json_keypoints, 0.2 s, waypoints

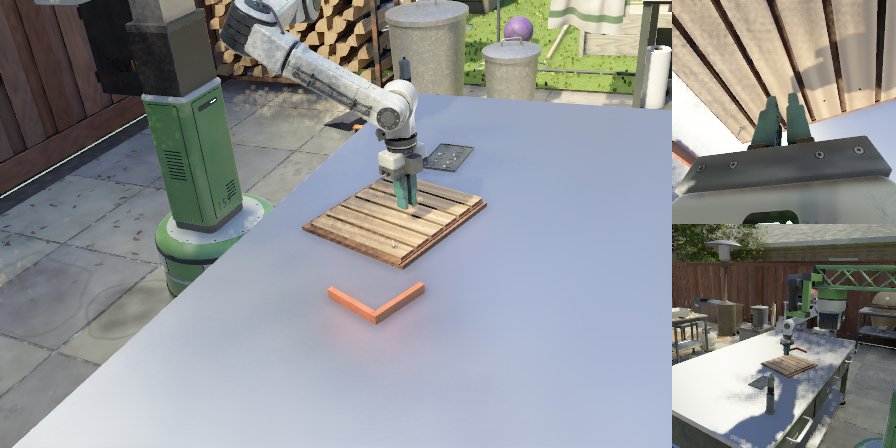R 718 -284 830, 4 -3 -100, 47 88 -1, 13. Base. Camera 1254 -1514 1559, -44 75 -50, 89 45 -10
{"arm": {"points": [713.1, -280.1, 949.9, 710.7, -298.6, 830.3, 726.2, -269.4, 830.0]}, "base": [0.0, 0.0, 0.000]}

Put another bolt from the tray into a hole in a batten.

{"arm": {"points": [730.1, -233.0, 950.6, 710.9, -243.7, 831.4, 724.1, -213.4, 831.2]}}
